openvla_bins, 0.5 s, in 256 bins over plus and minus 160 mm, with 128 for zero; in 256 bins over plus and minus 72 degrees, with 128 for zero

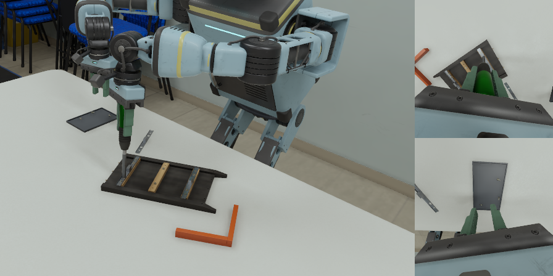R -348 -153 1407, -8 86 50, -92 -26 30, 30. L -211 -24 1094, -12 93 36, -54 -36 76, 31. Base. Camera 1461, 8 -86 -50

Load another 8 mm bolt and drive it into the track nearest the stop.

128 128 128 128 128 128 68 133 120 158 101 124 132 0 128 128 128
